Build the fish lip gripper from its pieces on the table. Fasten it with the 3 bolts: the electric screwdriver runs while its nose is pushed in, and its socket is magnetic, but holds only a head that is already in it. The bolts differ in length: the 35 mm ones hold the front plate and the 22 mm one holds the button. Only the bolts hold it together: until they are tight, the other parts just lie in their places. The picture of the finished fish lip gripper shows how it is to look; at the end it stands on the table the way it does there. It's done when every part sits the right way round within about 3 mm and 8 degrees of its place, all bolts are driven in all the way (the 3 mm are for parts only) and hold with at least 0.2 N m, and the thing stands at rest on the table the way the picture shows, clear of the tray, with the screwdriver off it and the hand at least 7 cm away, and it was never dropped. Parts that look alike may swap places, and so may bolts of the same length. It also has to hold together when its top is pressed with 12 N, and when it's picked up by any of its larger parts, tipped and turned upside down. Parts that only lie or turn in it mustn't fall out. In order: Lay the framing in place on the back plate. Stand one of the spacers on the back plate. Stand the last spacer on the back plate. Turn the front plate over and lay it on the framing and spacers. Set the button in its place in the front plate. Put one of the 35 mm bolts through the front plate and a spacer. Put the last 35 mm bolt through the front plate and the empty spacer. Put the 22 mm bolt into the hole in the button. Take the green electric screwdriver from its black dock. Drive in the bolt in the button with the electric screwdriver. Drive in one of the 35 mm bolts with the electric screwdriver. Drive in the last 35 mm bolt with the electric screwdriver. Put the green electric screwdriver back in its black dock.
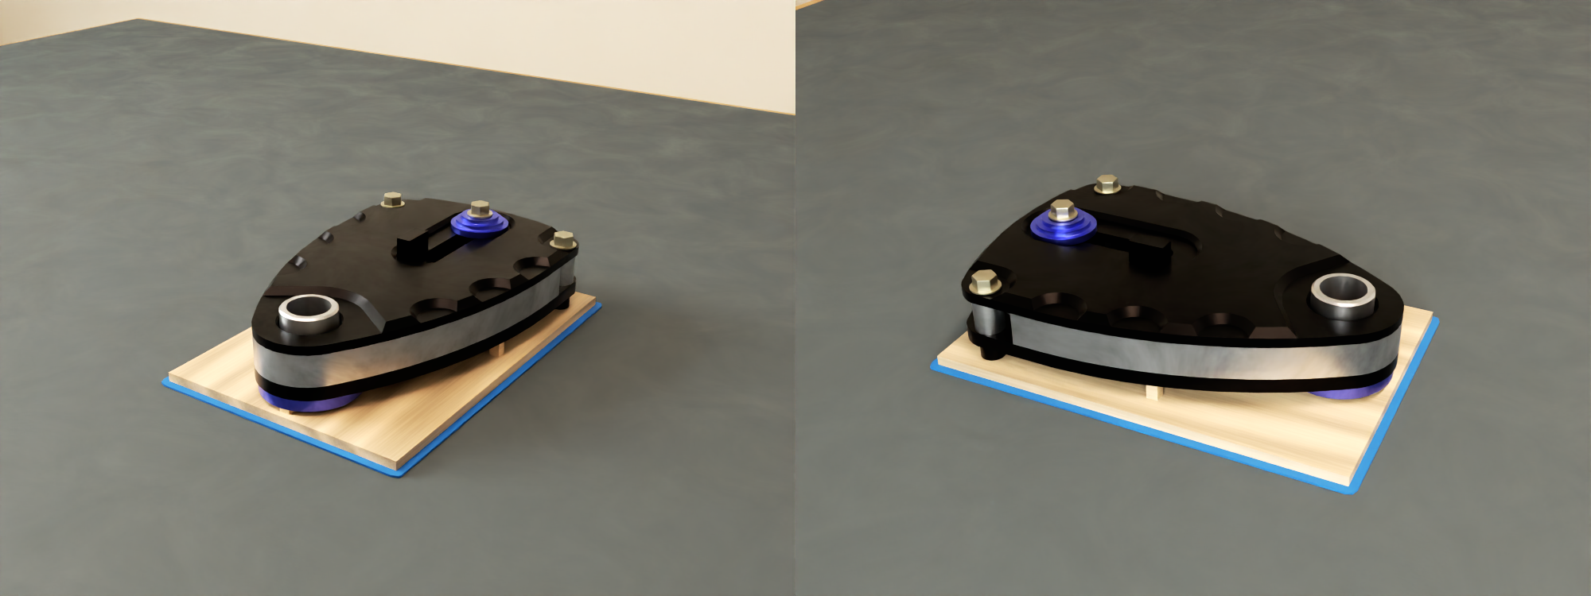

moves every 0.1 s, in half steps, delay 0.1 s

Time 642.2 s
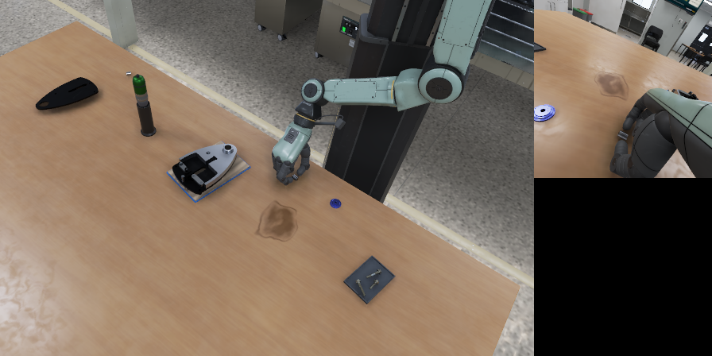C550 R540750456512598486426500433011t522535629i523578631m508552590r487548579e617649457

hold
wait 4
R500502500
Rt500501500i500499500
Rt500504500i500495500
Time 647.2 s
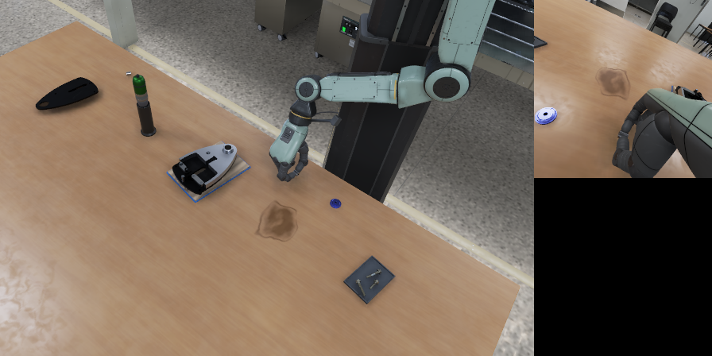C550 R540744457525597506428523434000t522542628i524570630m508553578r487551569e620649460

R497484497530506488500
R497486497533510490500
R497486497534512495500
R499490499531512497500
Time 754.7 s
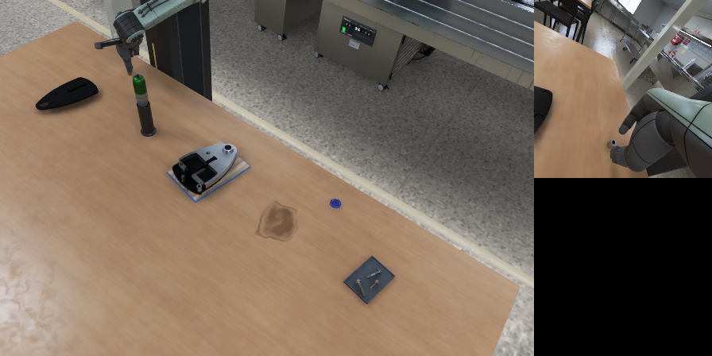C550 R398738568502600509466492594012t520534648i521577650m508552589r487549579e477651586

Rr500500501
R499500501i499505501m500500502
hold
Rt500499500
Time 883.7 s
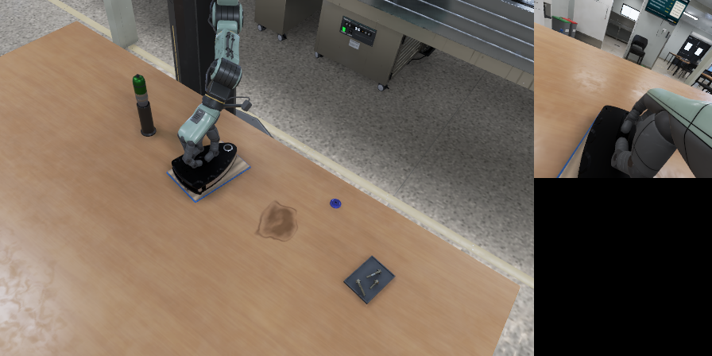C550 R472738456506598479424491436003t523540629i524571631m508554576r486552567e483693580

R497498503
R496500504
hold
R499502501
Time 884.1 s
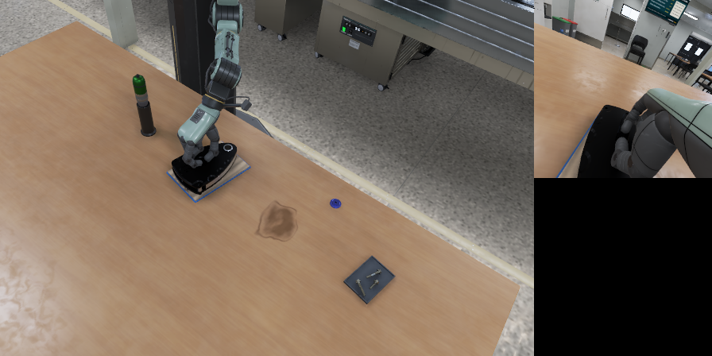C550 R472738456506597478424490436003t523540629i524571631m508554576r486552567e483693580

R499506501
R501506501
R501506501
hold
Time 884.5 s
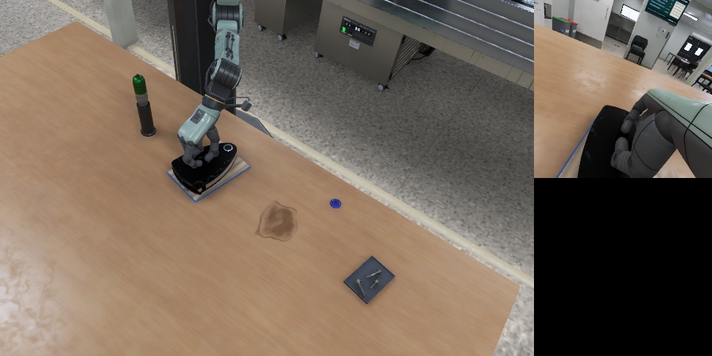C550 R472738456506597478424490436003t523540629i524571631m508554576r486552567e483693580

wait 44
R500508500t501515493i503486492
Rt500505498i501495498
Rt500499500i499500500
Ri499501500
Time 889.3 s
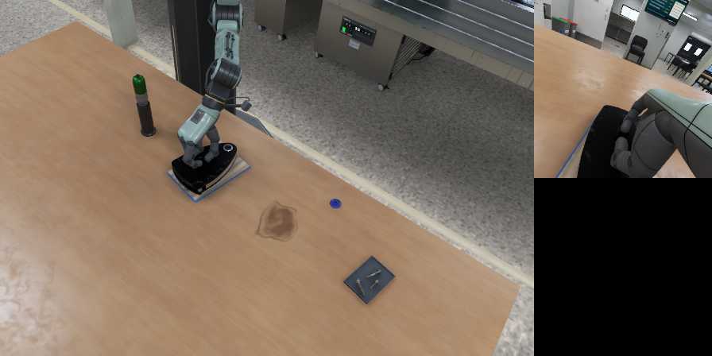C550 R472738456506597478424490436004t523540629i525571631m508554576r486552567e483693580

Rt500499500
Rt500498500i500502500
Rt500496501i500504500
Rt499492501i499508499m500499504r500499504
R501504501t499490503m500499507r500497507
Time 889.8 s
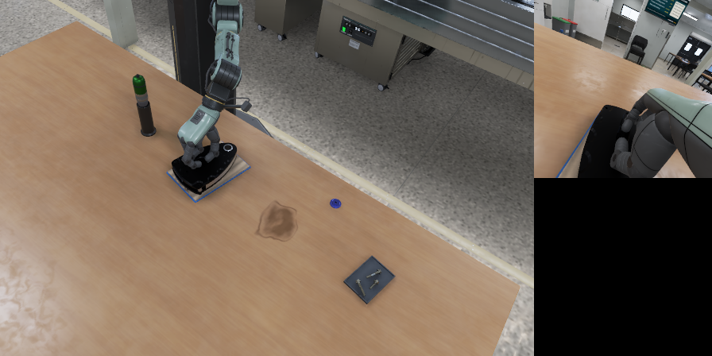C550 R472739456506597478424490436007t523538628i524575631m508554576r486552567e483693580

Rt499490502m500500507r500497508
Rt499491502m500500507r500499506
R503504503i500499500m500500506r500500505
R501500501m500499505
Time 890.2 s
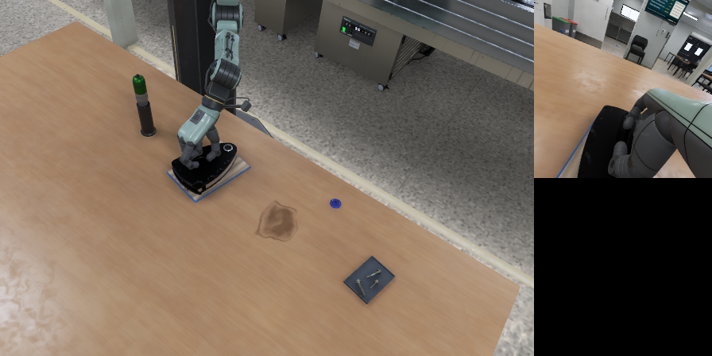C550 R472738456506597478424490436017t523531628i523580630m508553585r486549577e483693579

R500488503t499496501r500500502
R500474503t499498501
R500468500t500504500
R500468500t500506499
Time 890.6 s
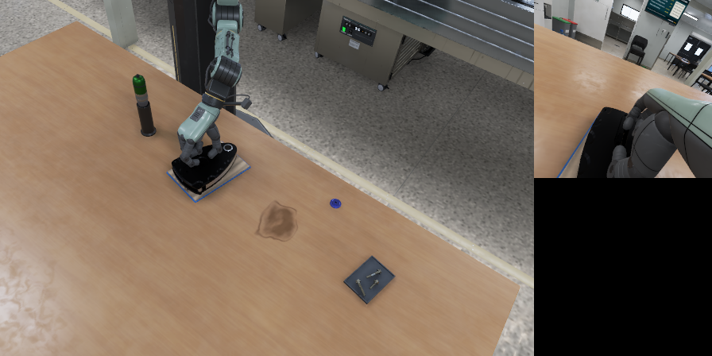C550 R472735456506597478424490436020t522527630i523579630m508552589r486549579e483693579

R500474500
R500480500
R500490500
hold
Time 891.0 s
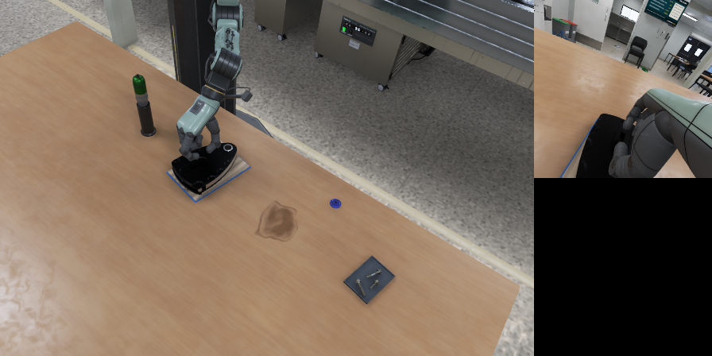C550 R472729456506597478424490436014t522532628i523579630m508552589r486549579e483693579

hold
hold
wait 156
R504498499t500496500i499505500
R513498496500496500500t500493500i499508500
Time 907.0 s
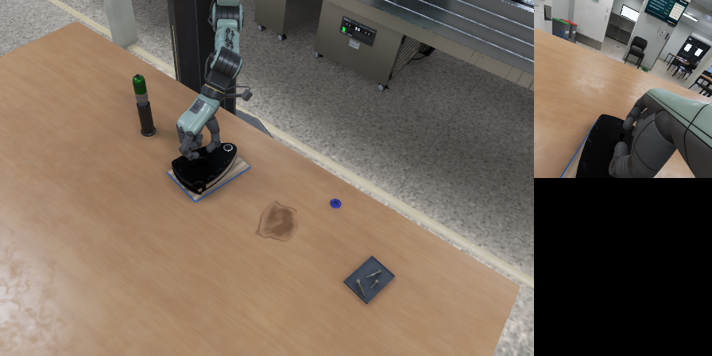C550 R472729456506597479424490436016t522532628i523581630m508552589r486549579e483693578

R527498493501492501500t500493500i499507500
R548500489503488503500
R565500484504482504500
R577500481504478504500i500501500
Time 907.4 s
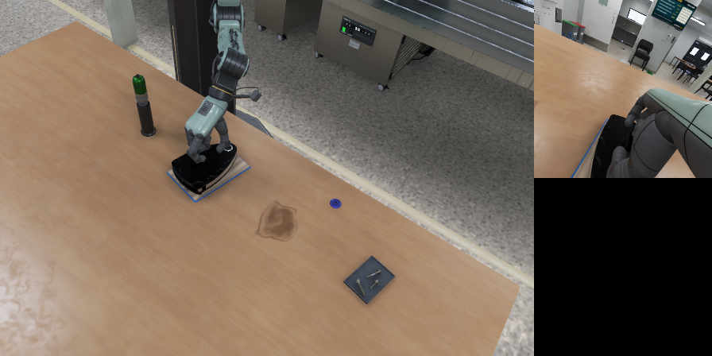C550 R482729454505598481431490429026t522525628i522587630m508552589r486549579e485693576

R582502481504478504500
R586500480504476504500
R588502478504474504500
R585504478504476504500
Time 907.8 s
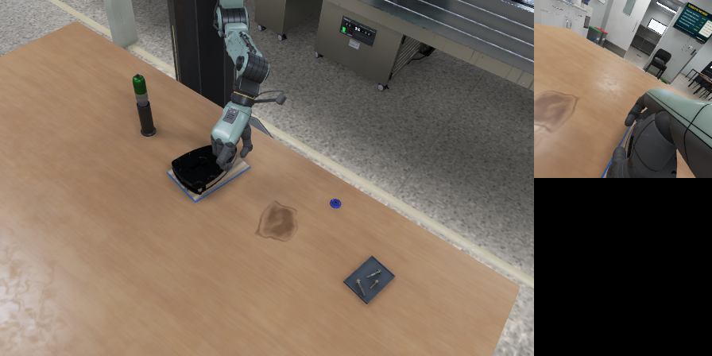C550 R501729449504599485445490417026t522525628i522588630m508552589r486549579e488691570

R582506481506478503500
R581508480506478503500
R582508478504476504500
R585510478504476504500
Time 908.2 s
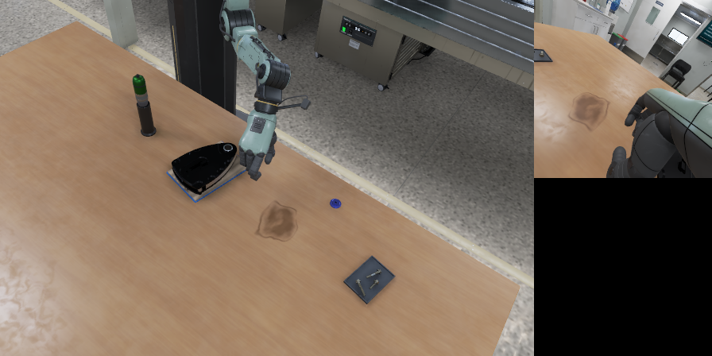C550 R519731445503599490461492408026t522525628i522588630m508552589r486549579e494689562

R586512480504476504500
R585514481504476504500
R582514481503476503500
R582514481503476503500
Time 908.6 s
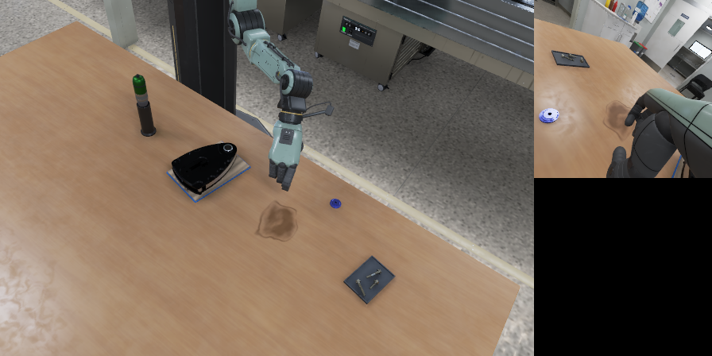C550 R538734440500600494479494402026t522525628i522588630m508552589r486549579e501685553

R584514480504478504500
R585516478504476504500
R584518480503476503500
R578520482503478503500
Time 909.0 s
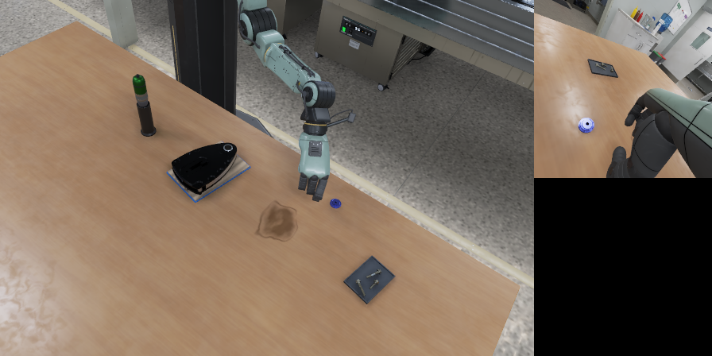C550 R557738436497600497497497400026t522525628i522588630m508552589r486549579e510677544

R564522485503482503500
R547524488501488501500
R528522492501492499500
R513516496
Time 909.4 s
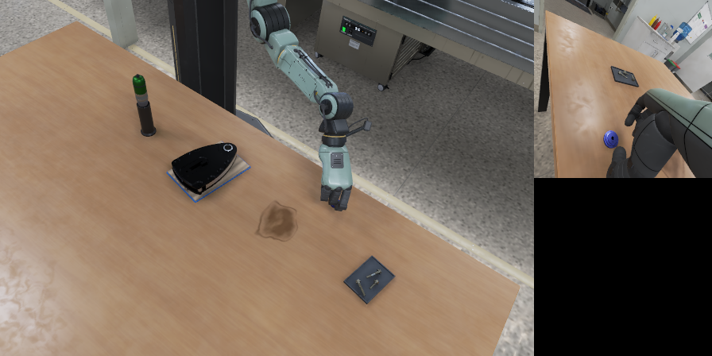C550 R568743433495600499507499400026t522525628i522588630m508552589r486549579e517670537

R501510499
hold
hold
hold
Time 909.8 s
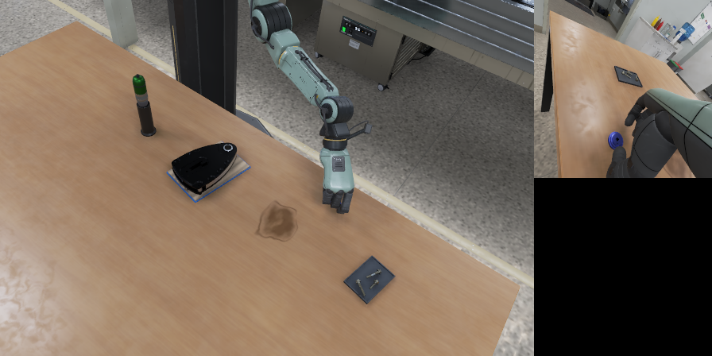C550 R569745433496600499508499400026t522525628i522588630m508552589r486549579e517670536

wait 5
R500502500
R500504500
R500506500
R500510500
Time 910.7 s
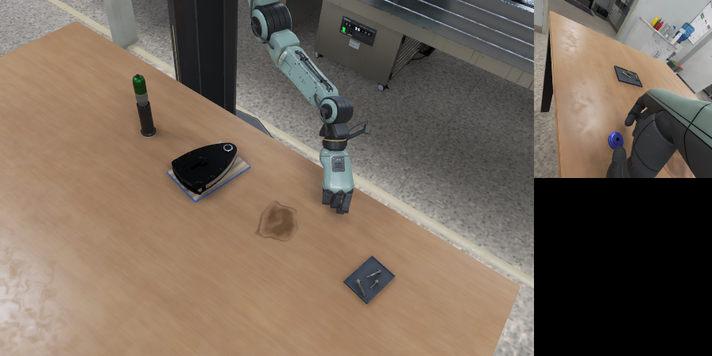C550 R568745433496600499508499400026t522525628i522588630m508552589r486549579e517670536

R500516500
R500518500499500501500
R500514500
R500512500
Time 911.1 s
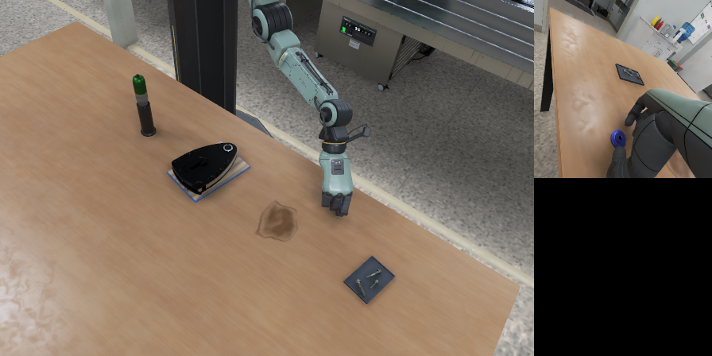C550 R568749433495600498508499400026t522525628i522588630m508552589r486549579e518669535

R500508500
R500504500
hold
hold
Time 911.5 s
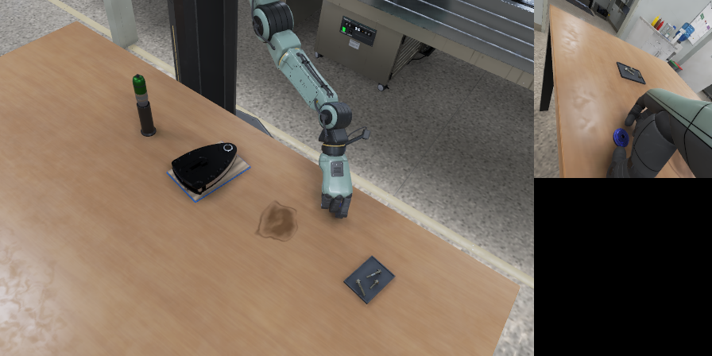C550 R568750433495600498508499400026t522525628i522588630m508552589r486549579e518668535

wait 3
R500502500
Rt500502500i500498500
R500502500t500501500i500499500
Rt500503500i500497500m500500499r500500499
Rt501505499i501495499m500500496r500500496
Rt501506499i501494499
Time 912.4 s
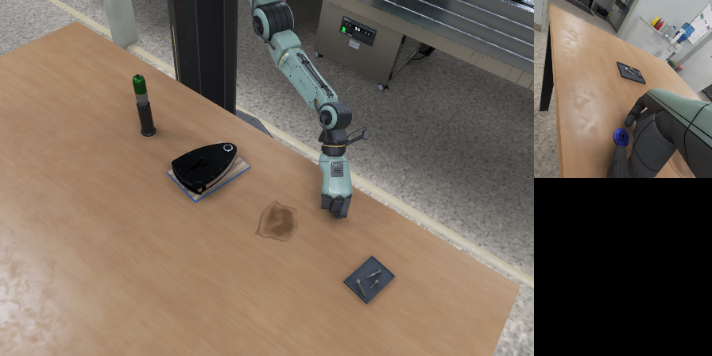C550 R568750433495600498508498400021t522528628i523585630m508552587r486549578e518668535

Ri501495499m500500496r500500497
R500500500t500502500i500498500m500500496r500500497
R500500500t500503500i500498500m500500496r500500497
Rt500504500i500497500m500500496r500501497
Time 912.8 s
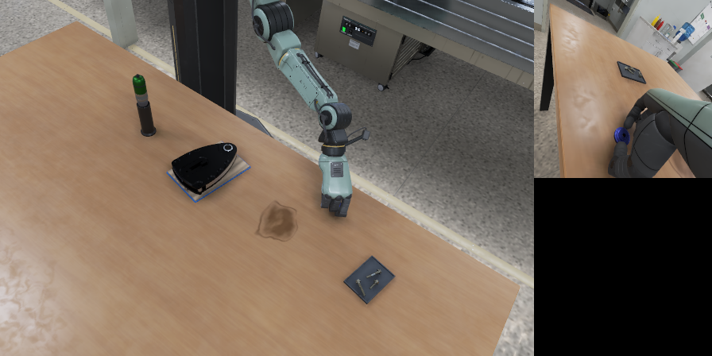C550 R568751433495600498508499400014t523533628i523580629m508552582r486549573e518668535

Rt500504499i501496499m500500496r500501497
R500502500t500504499m500500496r500501497
R500504500t500505498i501495499m500501497r500501497
hold
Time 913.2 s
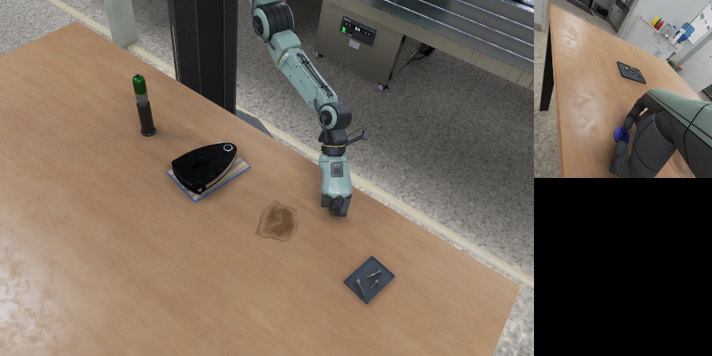C550 R568751433495600498508498400013t523534628i524579629m508553577r486550569e518668535

Rm500501499r500501498
Rm500501499r500501499
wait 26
Rt501505499
hold
hold
Ri500496499
hold
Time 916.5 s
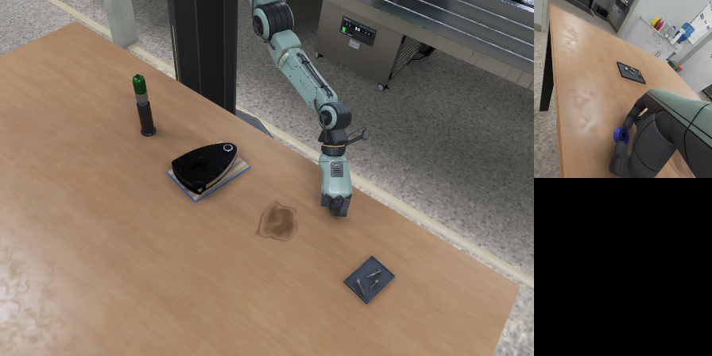C550 R568750433496600498508498400014t523534628i523579630m508554576r486552567e518668535

hold
Rt501505498
hold
hold
hold
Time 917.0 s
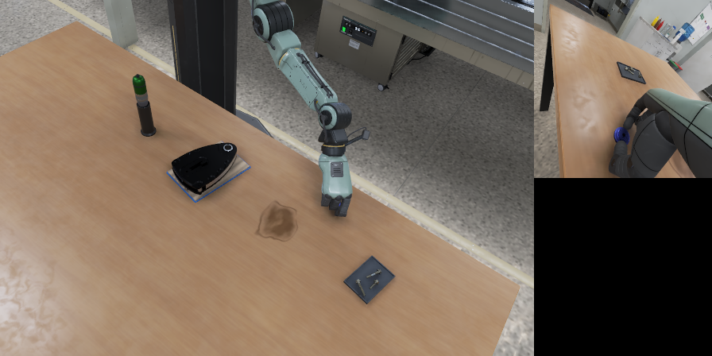C550 R568750433495600498508498400014t523534628i523579630m508554576r486552567e518668535

hold
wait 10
R500498500
R496490501
R489478503t500506498i501495498
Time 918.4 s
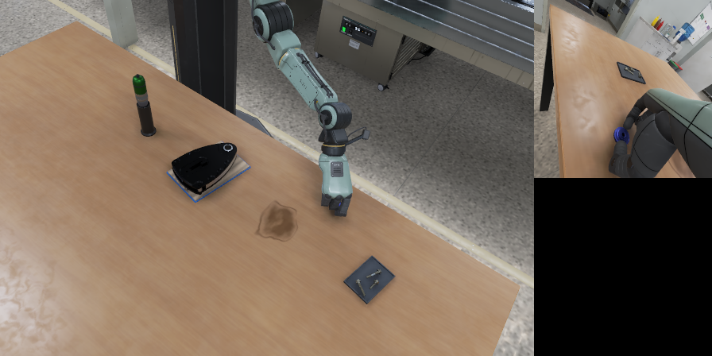C550 R568750433495600498508499400014t523534628i523579630m508554576r486552567e518669535

R477470505i501494498
R460468505
R441474508501498501500
R424480511
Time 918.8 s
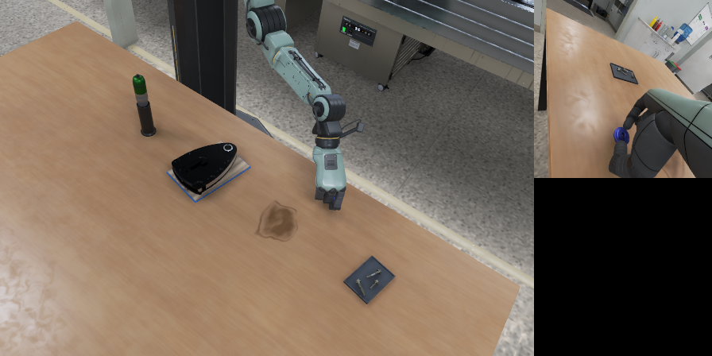C550 R560743434495600498508498400014t523534628i523579630m508554576r486552568e511675541

R414484512
R411484512
R412486510
R415488511
